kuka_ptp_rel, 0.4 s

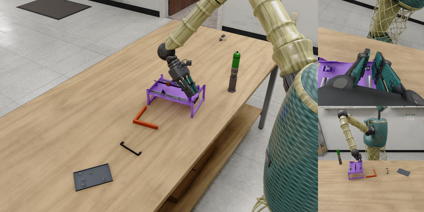R joints 149 51 -12 106 -29 -78 -154, 458 -527 136, -58 38 -72, 55 84 0, 17. Torso joints 607. Base. Camera 414 646 946, 14 -78 -61, -99 -15 -3

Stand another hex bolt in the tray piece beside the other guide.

PTP_REL {A1 1.49, A2 -0.43, A3 -0.51, A4 0.27, A5 0.36, A6 -0.94, A7 0.13}
